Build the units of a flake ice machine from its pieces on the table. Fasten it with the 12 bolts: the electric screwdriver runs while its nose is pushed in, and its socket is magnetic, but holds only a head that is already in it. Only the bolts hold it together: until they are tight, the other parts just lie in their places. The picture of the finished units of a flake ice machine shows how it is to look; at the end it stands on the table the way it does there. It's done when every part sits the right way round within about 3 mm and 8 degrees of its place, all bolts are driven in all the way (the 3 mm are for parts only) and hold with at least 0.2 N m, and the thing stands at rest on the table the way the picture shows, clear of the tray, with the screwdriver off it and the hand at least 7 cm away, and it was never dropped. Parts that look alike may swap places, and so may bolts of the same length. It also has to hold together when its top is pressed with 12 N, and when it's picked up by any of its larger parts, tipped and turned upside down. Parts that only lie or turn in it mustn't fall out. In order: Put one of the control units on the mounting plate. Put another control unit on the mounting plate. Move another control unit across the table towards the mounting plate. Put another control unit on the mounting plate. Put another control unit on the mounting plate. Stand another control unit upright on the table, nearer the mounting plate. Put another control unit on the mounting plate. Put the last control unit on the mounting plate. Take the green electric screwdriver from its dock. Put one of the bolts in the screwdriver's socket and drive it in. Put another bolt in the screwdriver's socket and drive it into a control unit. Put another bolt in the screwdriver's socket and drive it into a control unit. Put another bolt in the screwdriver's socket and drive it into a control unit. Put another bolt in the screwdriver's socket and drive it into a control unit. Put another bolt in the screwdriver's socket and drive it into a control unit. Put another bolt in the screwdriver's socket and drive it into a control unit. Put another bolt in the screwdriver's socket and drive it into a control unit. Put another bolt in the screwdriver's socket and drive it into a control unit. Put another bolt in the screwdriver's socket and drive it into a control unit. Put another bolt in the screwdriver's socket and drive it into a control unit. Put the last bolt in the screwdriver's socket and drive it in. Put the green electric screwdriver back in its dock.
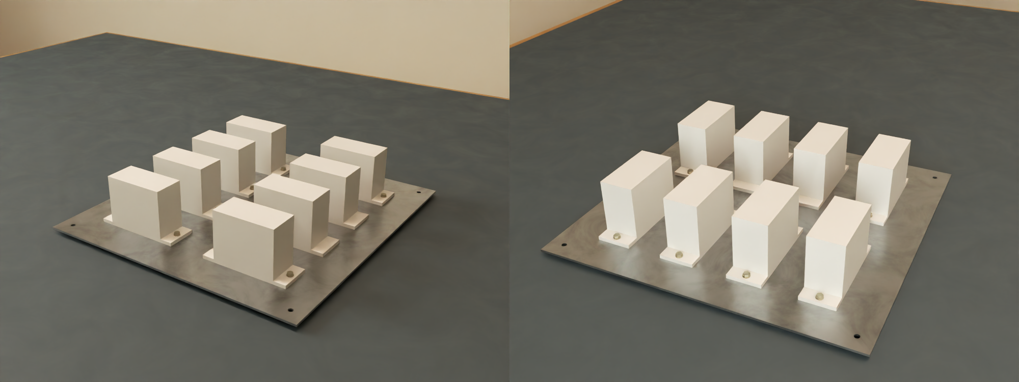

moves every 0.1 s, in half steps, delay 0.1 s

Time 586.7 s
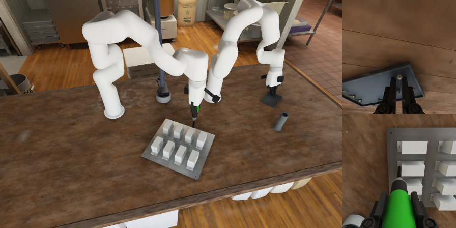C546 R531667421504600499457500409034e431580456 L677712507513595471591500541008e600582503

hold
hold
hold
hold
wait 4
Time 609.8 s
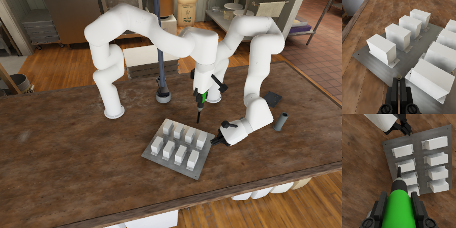C546 R536644414503600498435501424034e434581453 L554697392415550481478500598002e589586470

R523500464500536500500
R523500464500536500500
R521500466500534500500
R521496466499534498500
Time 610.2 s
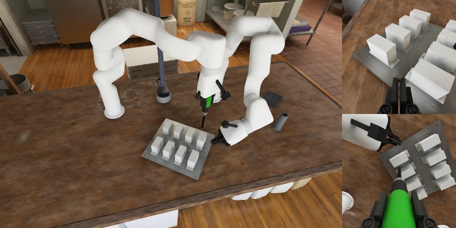C546 R541645406502600497417500444034e440585449 L554697392415550481478500598002e589586470

R520498464500536500500
R520500464500534500500
R520500467499532498500
R520498470499532498500
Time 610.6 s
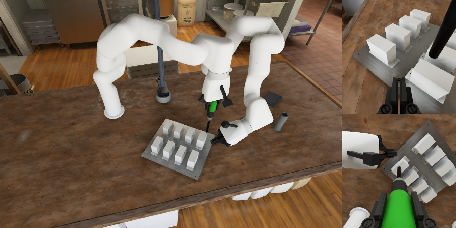C546 R545644398502600496405500468034e447590444 L554697392415550481478500598002e589586470

R518498474500528500500
R512500476500522500500
R509500483500516500500
R509498488499512498500
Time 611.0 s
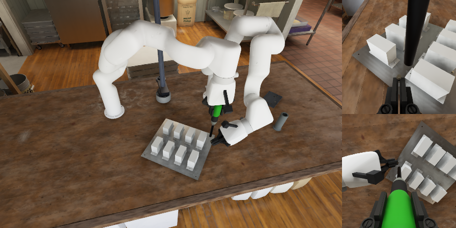C546 R549645392501600496401501489034e453595441 L554697392415550481478500598002e589586470

R504500495498506501500
hold
R501498502500500500500
hold
